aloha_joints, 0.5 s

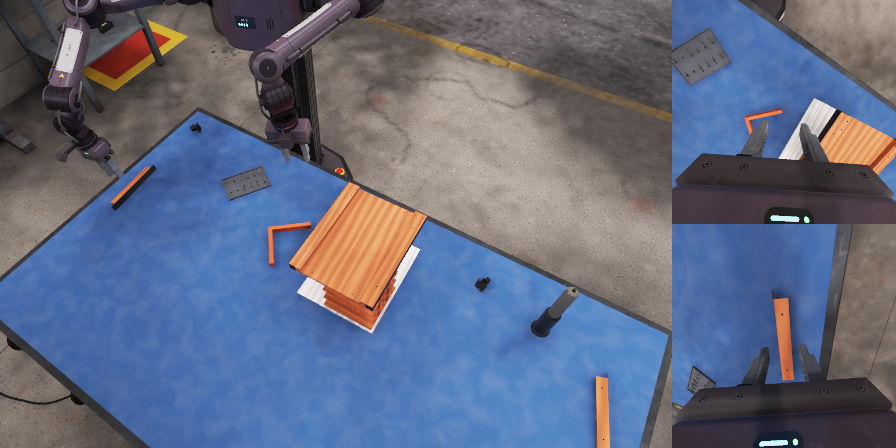R joints 93 60 -120 69 -55 26 -59, 531 -426 81, 8 29 -95, -28 -91 -30, 41. L joints 123 28 -127 92 -76 25 -31, 525 205 257, -1 13 -99, -3 99 13, 45. Torso joints 734. Base. Camera 1343 507 1186, -55 -14 -83, -19 98 -4
[2.149, 0.489, -2.216, 1.606, -1.322, 0.429, -0.546, 0.41, 1.625, 1.053, -2.102, 1.199, -0.966, 0.462, -1.035, 0.38, 0.734, 0.000, 0.000, 0.000]

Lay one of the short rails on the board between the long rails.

[2.149, 0.490, -2.216, 1.607, -1.322, 0.428, -0.546, 0.41, 1.502, 1.001, -2.082, 1.162, -0.859, 0.441, -0.997, 0.38, 0.734, 0.000, 0.000, 0.000]
